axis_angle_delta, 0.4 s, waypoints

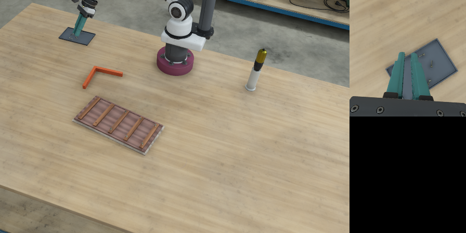R 38 -478 815, 45 -29 -84, -55 -83 -1, 11. Camera 1196 291 1781, -65 -14 -75, -31 95 9

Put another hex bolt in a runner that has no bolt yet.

position: -4.3 -4.2 -2.6; rotation: -0.48 -0.69 -0.54 8.6
